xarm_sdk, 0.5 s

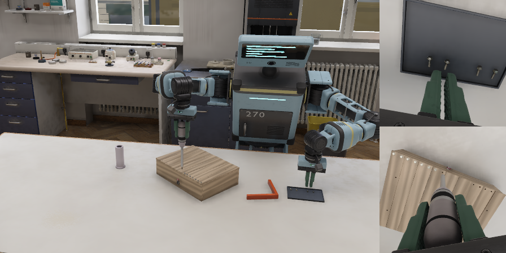R 567 -346 1014, 0 0 -100, -9 -100 0, 33. L 492 192 798, -7 0 -100, -6 -100 1, 6. Base. Camera 2054 -69 1643, -92 -15 -37, -17 99 1
right.set_servo_cartesian([566.7, -346.4, 1014.4, -179.8, -0.1, -5.1])
right.set_gripper_position(253)
left.set_servo_cartesian([491.7, 192.1, 797.8, 179.7, 4.2, -3.5])
left.set_gripper_position(49)
base.move(0.0, 0.0, 0.0)

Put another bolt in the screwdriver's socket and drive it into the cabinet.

right.set_servo_cartesian([566.3, -346.1, 1015.1, -179.9, 0.0, -5.2])
right.set_gripper_position(0)
left.set_servo_cartesian([491.8, 191.6, 795.5, 179.6, 4.2, -3.7])
left.set_gripper_position(63)
